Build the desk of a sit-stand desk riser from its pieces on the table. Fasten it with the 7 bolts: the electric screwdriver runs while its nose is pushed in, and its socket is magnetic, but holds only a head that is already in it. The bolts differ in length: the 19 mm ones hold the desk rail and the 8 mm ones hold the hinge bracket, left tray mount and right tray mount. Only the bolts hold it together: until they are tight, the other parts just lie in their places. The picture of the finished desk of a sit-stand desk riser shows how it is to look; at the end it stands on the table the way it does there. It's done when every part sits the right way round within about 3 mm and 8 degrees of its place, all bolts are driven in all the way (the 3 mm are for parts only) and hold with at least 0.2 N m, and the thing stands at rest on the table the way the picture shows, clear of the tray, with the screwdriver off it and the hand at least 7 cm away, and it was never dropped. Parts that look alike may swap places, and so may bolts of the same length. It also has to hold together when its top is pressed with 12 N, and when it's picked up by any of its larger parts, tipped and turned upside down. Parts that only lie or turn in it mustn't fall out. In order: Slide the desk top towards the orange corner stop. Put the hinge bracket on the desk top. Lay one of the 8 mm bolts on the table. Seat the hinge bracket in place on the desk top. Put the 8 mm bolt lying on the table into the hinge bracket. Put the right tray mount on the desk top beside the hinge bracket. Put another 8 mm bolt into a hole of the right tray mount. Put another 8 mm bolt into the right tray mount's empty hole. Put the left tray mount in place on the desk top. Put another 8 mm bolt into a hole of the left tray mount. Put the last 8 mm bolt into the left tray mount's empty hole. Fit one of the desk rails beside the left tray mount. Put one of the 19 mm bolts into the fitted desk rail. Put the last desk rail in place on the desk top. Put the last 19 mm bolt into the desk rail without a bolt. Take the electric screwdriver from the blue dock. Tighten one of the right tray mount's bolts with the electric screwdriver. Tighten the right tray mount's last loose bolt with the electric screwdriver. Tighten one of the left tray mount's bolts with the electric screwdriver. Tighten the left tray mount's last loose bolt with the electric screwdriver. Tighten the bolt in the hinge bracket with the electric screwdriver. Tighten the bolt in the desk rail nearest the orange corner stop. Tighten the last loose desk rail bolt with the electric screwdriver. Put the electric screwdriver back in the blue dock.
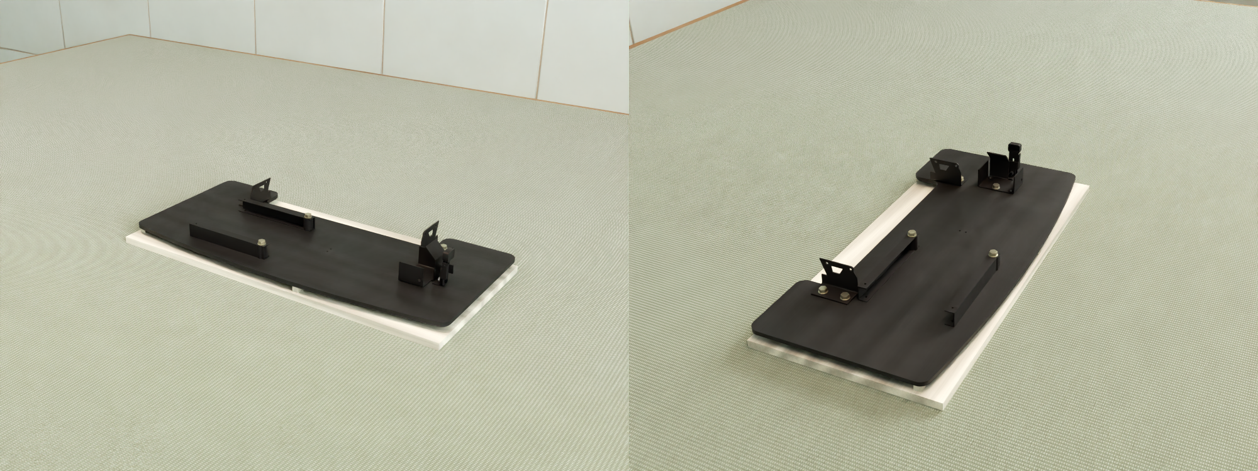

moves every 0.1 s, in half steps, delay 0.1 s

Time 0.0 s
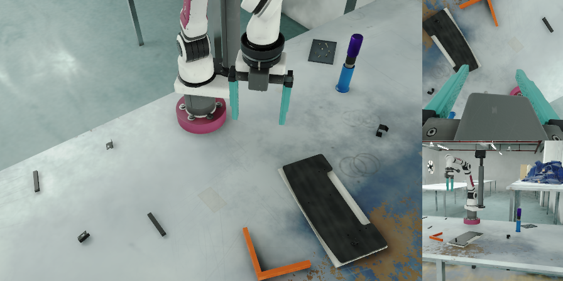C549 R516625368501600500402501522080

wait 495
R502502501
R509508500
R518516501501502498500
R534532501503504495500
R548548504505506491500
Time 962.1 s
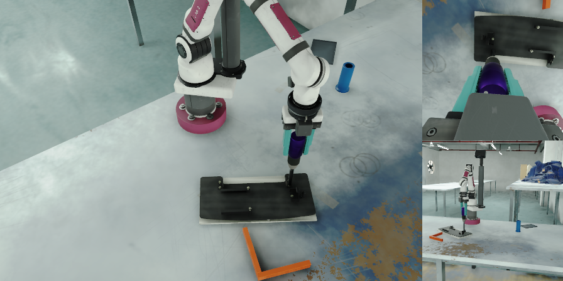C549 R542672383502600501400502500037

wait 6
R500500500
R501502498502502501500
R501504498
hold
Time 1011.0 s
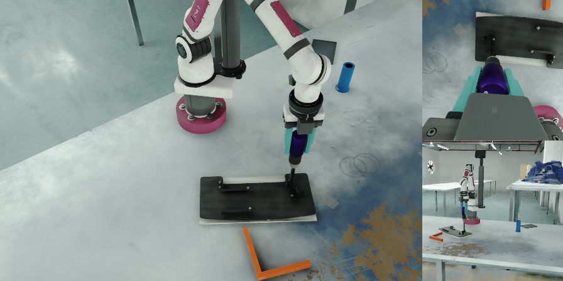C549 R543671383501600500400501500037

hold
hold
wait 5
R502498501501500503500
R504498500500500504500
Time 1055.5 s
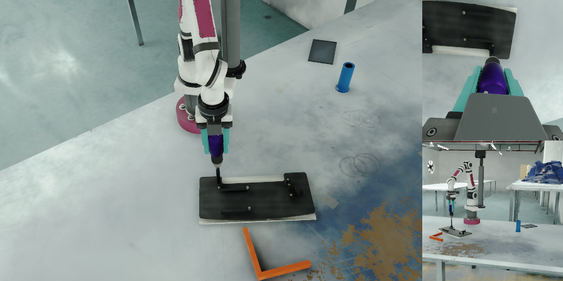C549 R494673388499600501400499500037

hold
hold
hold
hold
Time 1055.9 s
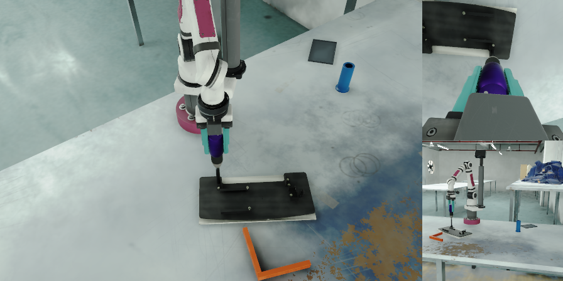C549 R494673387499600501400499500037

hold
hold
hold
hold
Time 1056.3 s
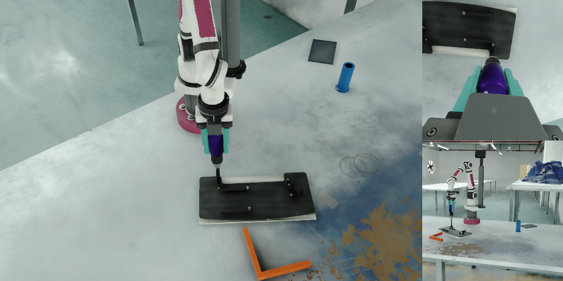C549 R494673387499600501400499500037

hold
hold
hold
hold
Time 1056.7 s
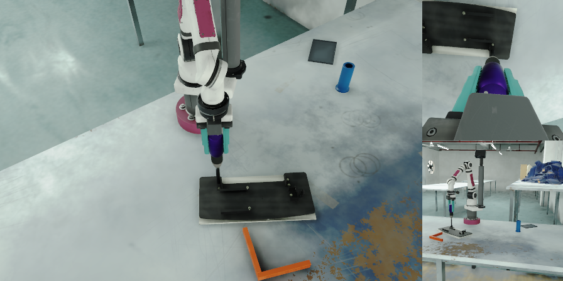C549 R494673387499600501400499500037

hold
hold
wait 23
R500486500
R498460499498498499500
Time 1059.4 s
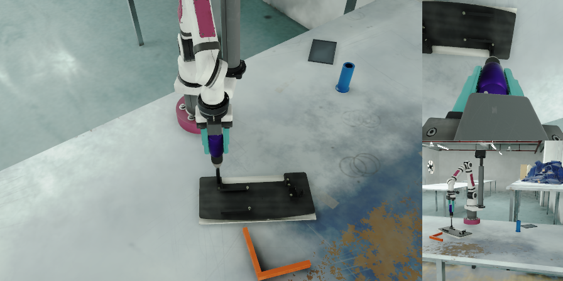C549 R494673387499600501400499500037

R498450499497498498500
R498468499
R500490500
hold
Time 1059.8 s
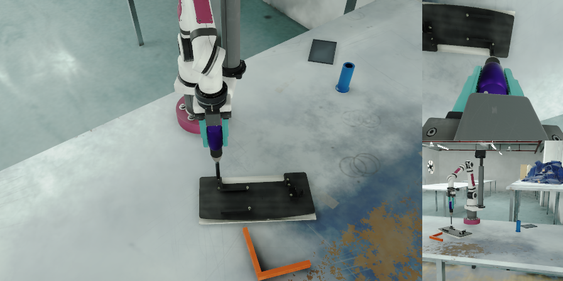C549 R493665387500600499400500499037

hold
hold
hold
hold
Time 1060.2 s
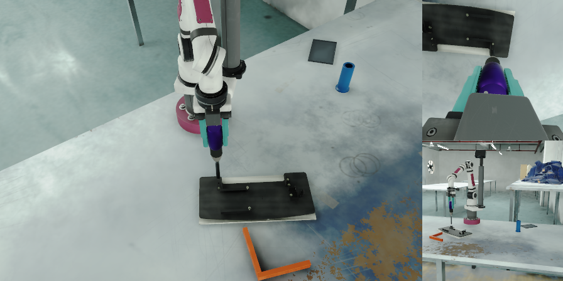C549 R494665387500600499400500499037

hold
hold
hold
hold
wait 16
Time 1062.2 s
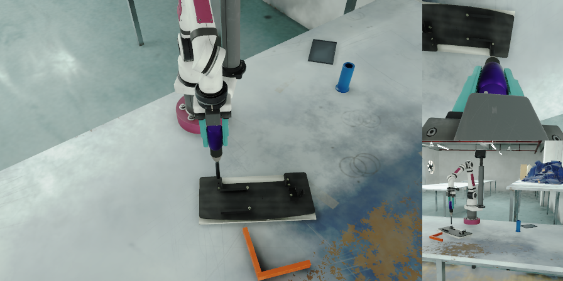C549 R494665387500600499400500499037

hold
hold
hold
hold
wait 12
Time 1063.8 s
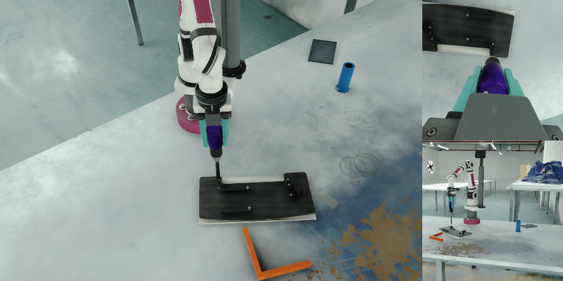C549 R494665387500600499400500499037

hold
hold
hold
hold
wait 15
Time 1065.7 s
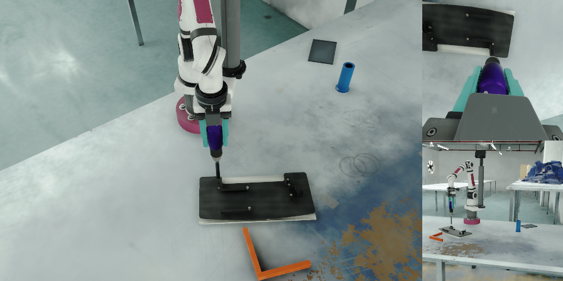C549 R494665387500600499400500499037

hold
hold
hold
hold
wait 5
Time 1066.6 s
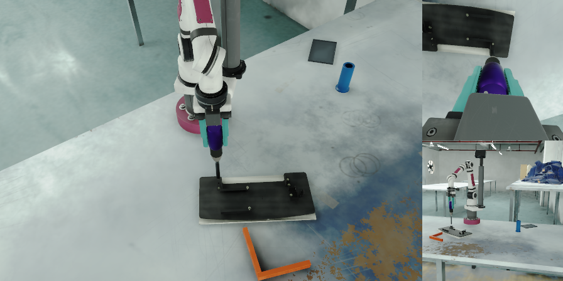C549 R494665387500600499400500499037

hold
hold
hold
hold
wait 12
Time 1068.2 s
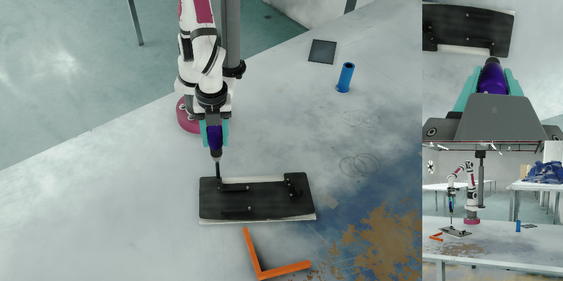C549 R494665387500600499400500499037

R500500500
R497512501501500498500
R494530503
R494532503499500497500
R496518503
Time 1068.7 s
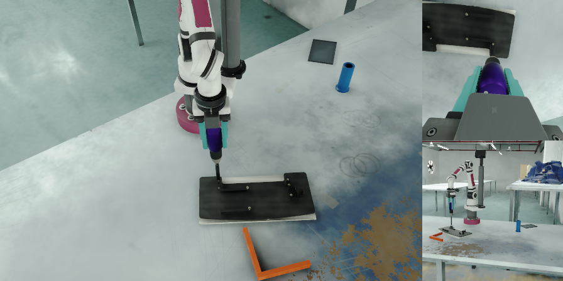C549 R493670388501600500400501499037

hold
hold
hold
hold
hold
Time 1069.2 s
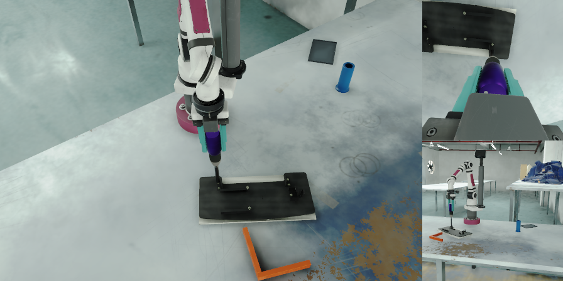C549 R492671388502600499400502499037

hold
hold
hold
R502498501
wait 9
R500502500
R500504500
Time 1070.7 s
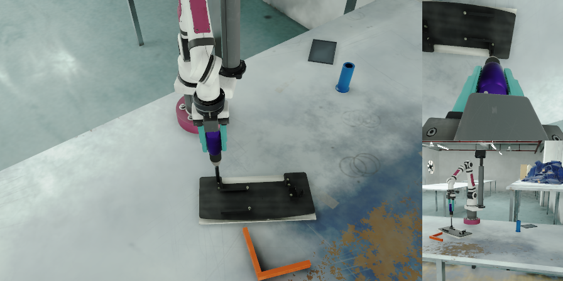C549 R493671388502600499400502499037

hold
hold
hold
hold
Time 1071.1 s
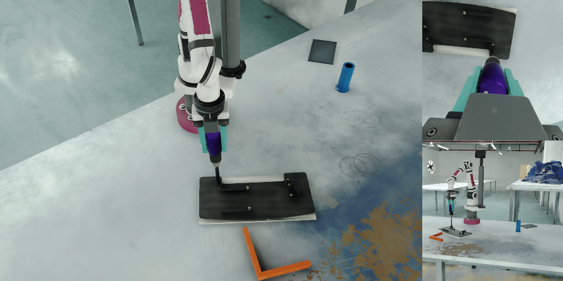C549 R493672388502600499400502499037

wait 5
R501498503
R502498505497498501500
hold
hold
hold
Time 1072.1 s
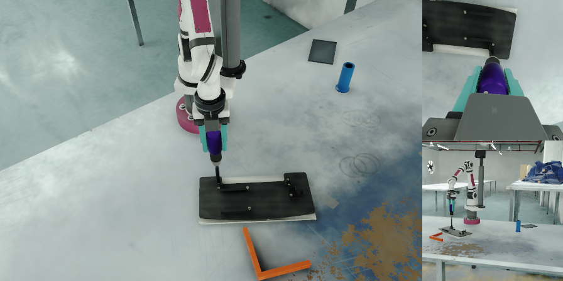C549 R493672389501600498400501498037

hold
hold
hold
hold
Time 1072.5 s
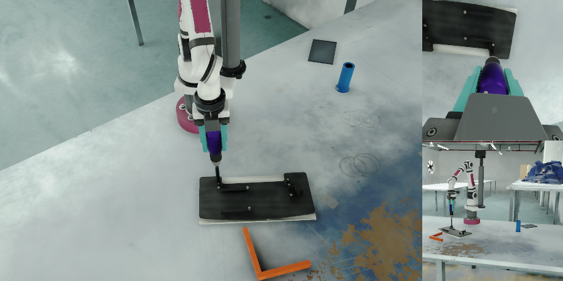C549 R493672389501600498400501498037

hold
R500500500
R500502500
R500504500
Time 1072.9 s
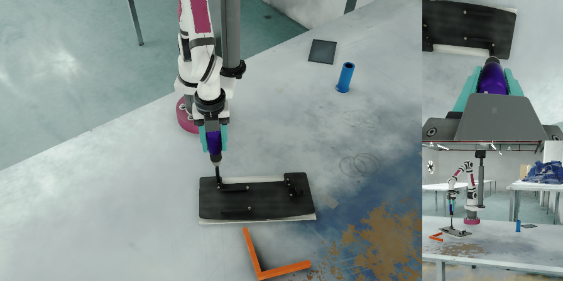C549 R493672389501600498400501498037

hold
hold
hold
hold
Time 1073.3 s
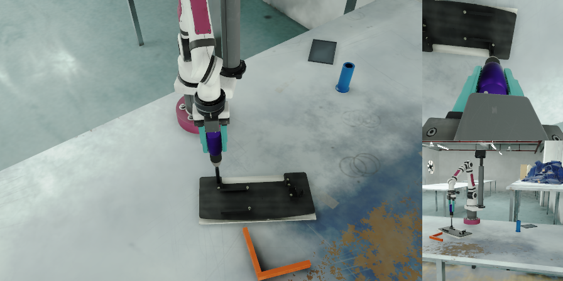C549 R493673389501600498400501498037

hold
hold
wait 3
R499502502
hold
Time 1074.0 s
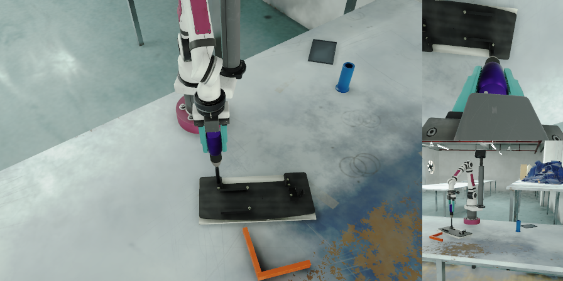C549 R493673389501600498400501498037

R500502500
R500504500
R500506500
R500508500
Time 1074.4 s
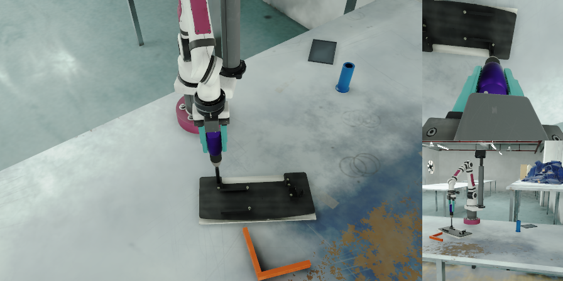C549 R493673389502600498400502498037

hold
hold
hold
R500504500
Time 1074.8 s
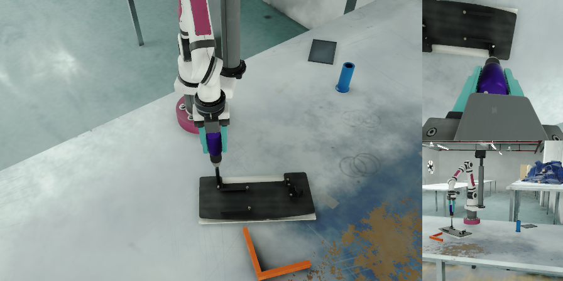C549 R493673389501600498400501498037

hold
hold
R499504502
hold
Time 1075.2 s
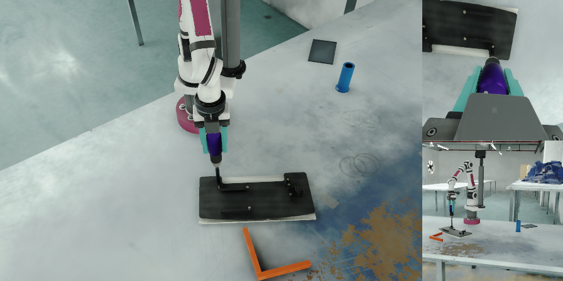C549 R493674389501600498400501498037

hold
hold
R498502499
hold
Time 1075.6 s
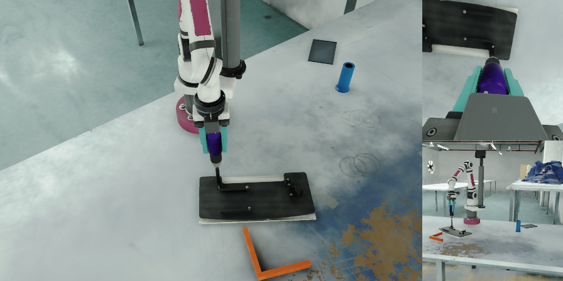C549 R493674389502600498400502498037

R498504499
hold
R501504498
hold
